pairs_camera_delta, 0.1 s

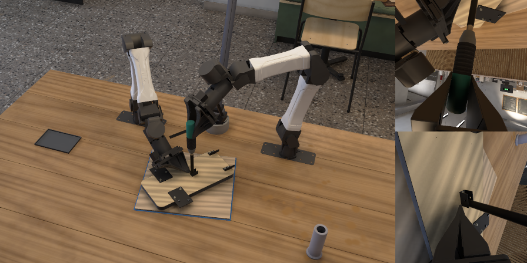R -34 132 1567, 50 87 0, 46 -26 -85, 0. L -18 5 1454, -66 74 -8, 61 48 -63, 30. Camera 1150, 1 -77 -64

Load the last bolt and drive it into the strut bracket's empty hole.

R: position x=+0 y=+0 z=+0 rotation rx=-1.1 ry=+0.4 rz=-0.7 | L: position x=+0 y=+2 z=+1 rotation rx=+0.1 ry=+0.0 rz=+0.1 grip=-10
